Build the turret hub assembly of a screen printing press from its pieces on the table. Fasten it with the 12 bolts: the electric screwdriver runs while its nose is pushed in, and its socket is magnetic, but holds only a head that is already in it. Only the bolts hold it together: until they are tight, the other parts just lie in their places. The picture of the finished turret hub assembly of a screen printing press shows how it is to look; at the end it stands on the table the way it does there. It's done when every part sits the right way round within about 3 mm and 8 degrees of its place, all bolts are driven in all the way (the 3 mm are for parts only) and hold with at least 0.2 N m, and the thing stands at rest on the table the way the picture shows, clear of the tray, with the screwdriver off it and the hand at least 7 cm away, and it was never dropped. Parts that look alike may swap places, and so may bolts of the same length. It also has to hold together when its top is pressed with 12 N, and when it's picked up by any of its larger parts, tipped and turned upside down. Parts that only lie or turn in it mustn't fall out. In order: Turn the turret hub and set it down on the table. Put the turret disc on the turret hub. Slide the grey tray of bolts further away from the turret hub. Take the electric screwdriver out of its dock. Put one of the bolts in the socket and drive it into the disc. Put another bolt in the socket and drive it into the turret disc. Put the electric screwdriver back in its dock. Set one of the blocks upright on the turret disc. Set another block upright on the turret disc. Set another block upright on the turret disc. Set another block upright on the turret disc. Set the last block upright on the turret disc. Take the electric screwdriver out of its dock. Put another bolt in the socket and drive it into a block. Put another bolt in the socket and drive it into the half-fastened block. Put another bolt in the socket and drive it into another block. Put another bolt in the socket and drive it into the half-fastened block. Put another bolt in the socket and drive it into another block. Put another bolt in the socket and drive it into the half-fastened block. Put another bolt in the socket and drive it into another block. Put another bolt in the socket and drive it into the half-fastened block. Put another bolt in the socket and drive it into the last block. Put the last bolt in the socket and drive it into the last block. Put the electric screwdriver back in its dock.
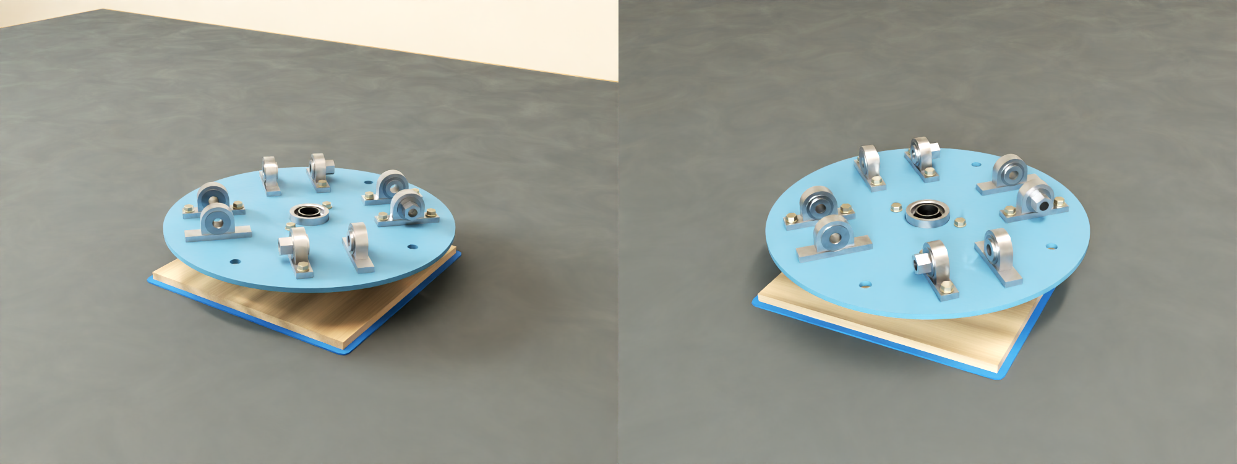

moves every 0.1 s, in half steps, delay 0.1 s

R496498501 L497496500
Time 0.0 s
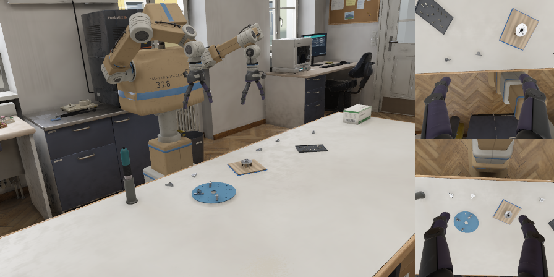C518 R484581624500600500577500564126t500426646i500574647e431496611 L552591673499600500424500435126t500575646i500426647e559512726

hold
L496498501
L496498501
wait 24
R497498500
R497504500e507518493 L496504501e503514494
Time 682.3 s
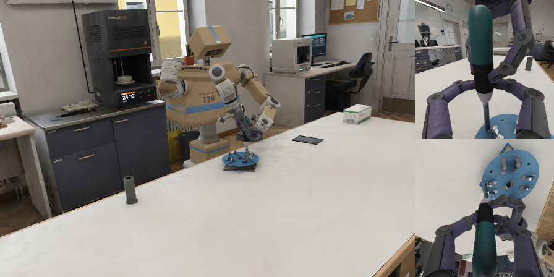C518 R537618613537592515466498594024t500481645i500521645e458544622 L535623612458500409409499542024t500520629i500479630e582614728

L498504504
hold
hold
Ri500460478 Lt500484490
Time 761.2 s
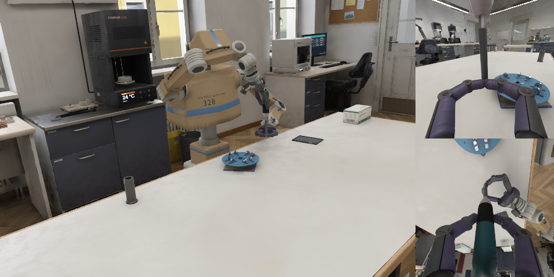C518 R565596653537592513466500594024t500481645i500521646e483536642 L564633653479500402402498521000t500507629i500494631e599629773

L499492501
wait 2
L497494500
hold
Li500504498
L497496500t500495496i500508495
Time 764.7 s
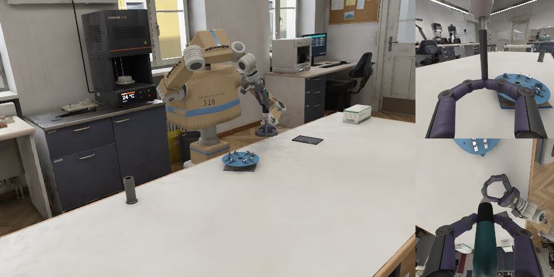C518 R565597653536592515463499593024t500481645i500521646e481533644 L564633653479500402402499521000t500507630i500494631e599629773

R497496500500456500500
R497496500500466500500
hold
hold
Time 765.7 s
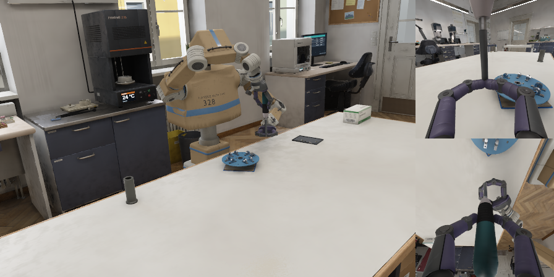C518 R565597653530592525436499577024t500481645i500521646e484533646 L564633653479500402402499521000t500507630i500494631e599629773

L497502500t500498498i500503498
L499504501t500498499i500502499
L499506501
L499506501t500499499i500501499
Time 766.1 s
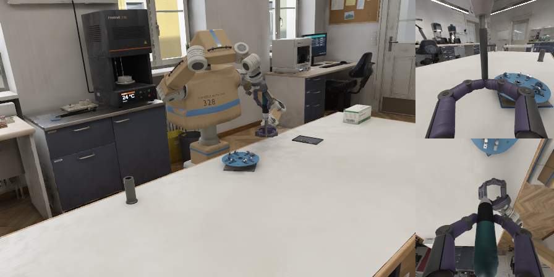C518 R565597653530592525436499577024t500481645i500521646e485533646 L564634653479500402402499521000t500507630i500494631e599629773

L496508501
L496508501
L499508501t500500501
L499508501t500500501
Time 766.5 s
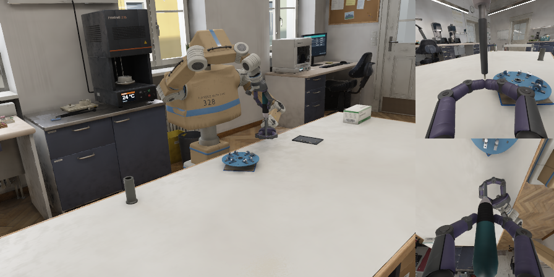C518 R565597653530592525436499577024t500481645i500521646e484533646 L564636653479500402402499521000t500507629i500494630e598630774

L499508501e503498494
hold
hold
hold
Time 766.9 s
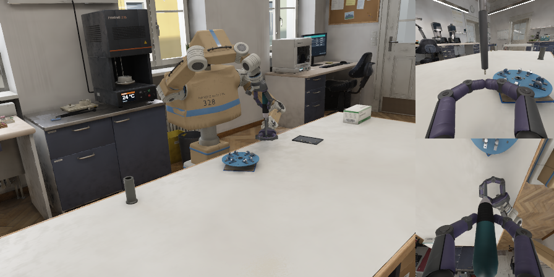C518 R565597653530592525436499577024t500481645i500521646e485533646 L564638653479500402402499521000t500507630i500494630e598630773

L497498500
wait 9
Ri500459477
R492496497500502500500 L498496507t500501500i500499500
R481498488500508500500 L500494527500498500500t500509501i500491501
R468502478500516500500 L490484531500496500500t500518502i500481501
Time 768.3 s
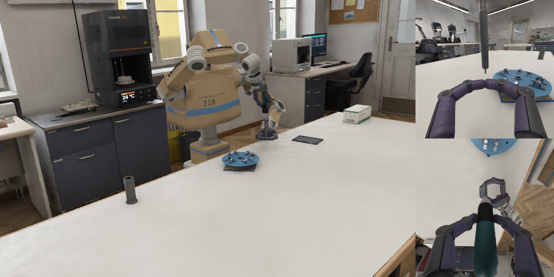C518 R564597653530592525437499578024t500481645i500521646e484533646 L564638654479500402402499521000t500507630i500494630e598630774

R455512466500524500500 L466462510500490500500t500521501i500478500
R448520458501528499500 L447446487500486500500t500515501
R449524457503528500500 L441444478500484500500t500508500
R456522462501526501500 L444448478500486500500i500496500
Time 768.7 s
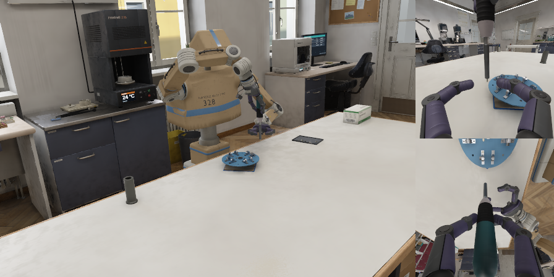C518 R555601645535592520453499588024t500481645i500521646e475534637 L557630655487500401401499513040t500529632i500473630e595633774

R464520473501520501500 L454454480500488500500
R472520482500514500500 L465464480500490500500t500500498
R483524488499508501500 L477476475e473506459
R492524494499504501500 L490488474
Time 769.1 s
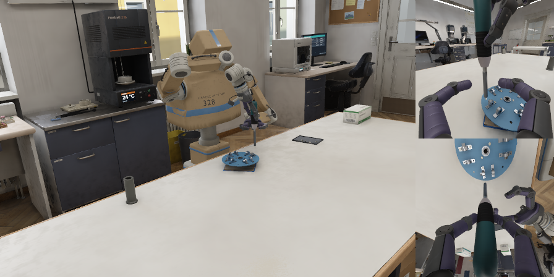C518 R548606638537592515465498594024t500481645i500521646e466538630 L548622650495501400400498505044t500531631i500470630e584639765

R497526500 L497494479
R500524503 L498496489
R498516504
R498510504
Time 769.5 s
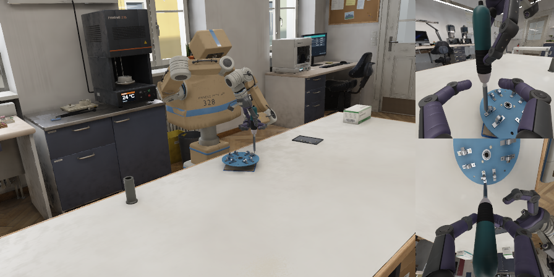C518 R548613638536592515466498594024t500481645i500521646e466541628 L547621645495501400400498505044t500531630i500470630e582639760

L499498501
hold
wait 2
R499496501
hold
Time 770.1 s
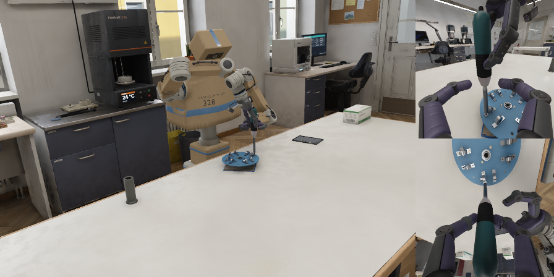C518 R548614638536592515466498594024t500481645i500521646e467542628 L547621645495501400400498505044t500531630i500470630e582638760

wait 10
R499498501
R500498500
R500498500
hold
hold
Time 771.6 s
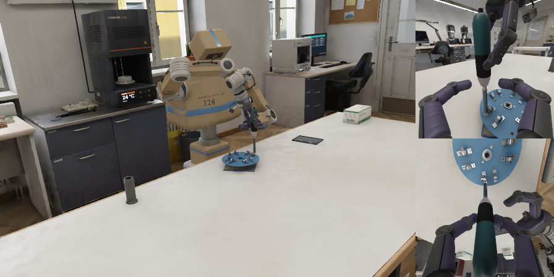C518 R548614638536592515466498594024t500481645i500521646e467542627 L547621645495501400400498505044t500531630i500470630e582638760

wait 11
R498500504
R498504504
R497504503
hold
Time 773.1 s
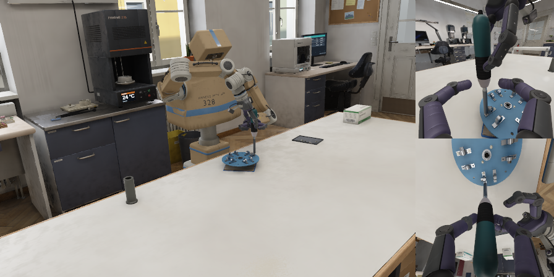C518 R548615638536592515466498594024t500481645i500521646e467543627 L547621645495501400400498505044t500531630i500470630e582638760

hold
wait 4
L499496499
L499496484
L498496472
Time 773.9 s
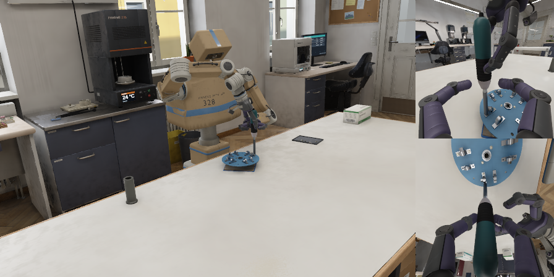C518 R548616638536592515466498594024t500481645i500521646e467543627 L547621645495501400400498505044t500531630i500470630e582638759

L497496467
L497496473
L498496480
L499496487
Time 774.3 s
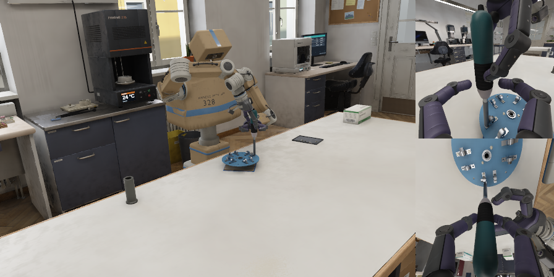C518 R548616638536592515466498594024t500481645i500521646e467543627 L547621638495501400400498505044t500531630i500470630e581637754

hold
hold
Lt500496500i500502500
Lt500493500i500505500
hold
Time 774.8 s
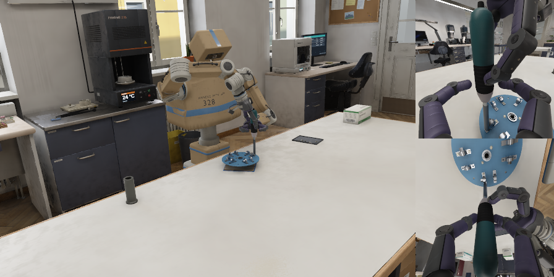C518 R548616638536592515466498594024t500481645i500521646e467543627 L547621636495501400400498505043t500530630i500470630e581637752

Lt500496500i500505500
Lt500498500i500505500
L499498501t500498500i500505500
Lt500503500i500505500
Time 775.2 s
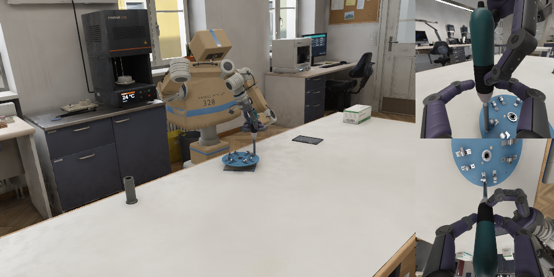C518 R548616638536592515466498594024t500481645i500521646e467543627 L547621636495501400400498505031t500524630i500476630e581637752

R500496503 Lt500501499i500502499
Lt500493497i500512494
Lt500486493i500521487
Lt500484492i500525484
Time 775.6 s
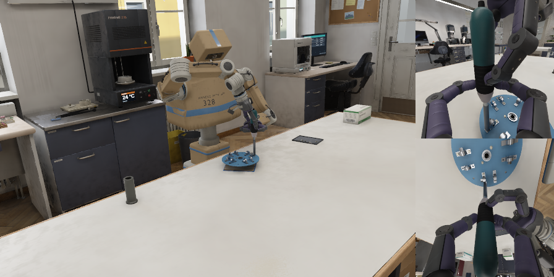C518 R548616638536592515466498594024t500481645i500521646e467543627 L547621636495501400400498505025t500522629i500480629e581637752

Li500524485
Lt500484492i500526485
L498496504
hold
Lt500485492
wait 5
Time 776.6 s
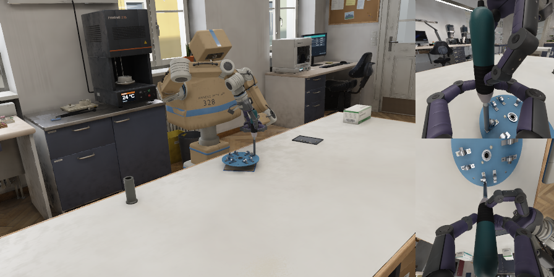C518 R548616638536592515466498594024t500481645i500521646e467543627 L547621636495501400400498505024t500521629i500480629e581637752

R499498501 L497498503
R499500501 L497502503
R500502503t500527487 L498502504
R500502503 L498502504
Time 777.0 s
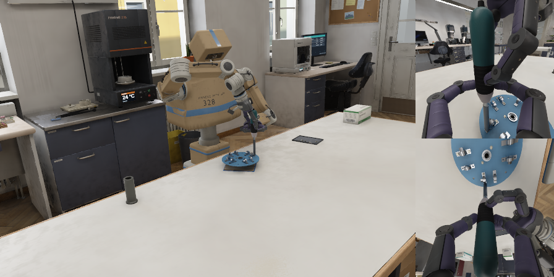C518 R548616638536592515466498594024t500481645i500521646e467543627 L547621636495501400400498505024t500521629i500480629e580637752

R499502501
R499502501 L499502501500498500500
hold
hold
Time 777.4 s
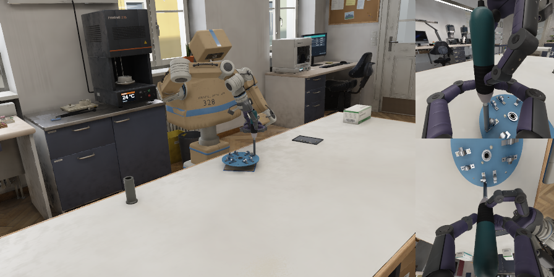C518 R548617638536592515466498594024t500481645i500521646e467544627 L547621636496500400400498504024t500521629i500480629e580637752

Re507514496 Le481514509
hold
R499502501 L497502503
hold
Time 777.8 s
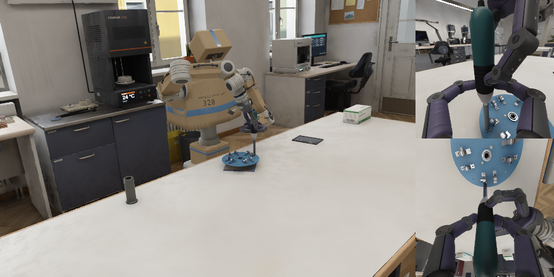C518 R548617638536592515466498594024t500481645i500521646e467545626 L547622636496501400400498504024t500521629i500480629e577639753

hold
hold
L498502504
hold
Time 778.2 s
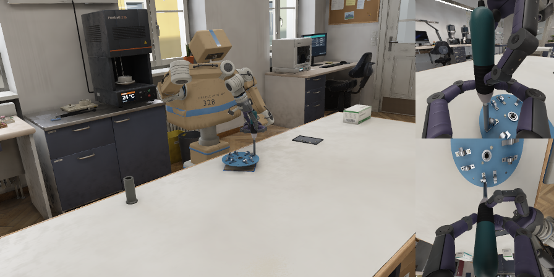C518 R548617638536592515466499594024t500481645i500521646e467545626 L547622636496500400400498504024t500521629i500480629e577639753

R500502503
hold
hold
hold
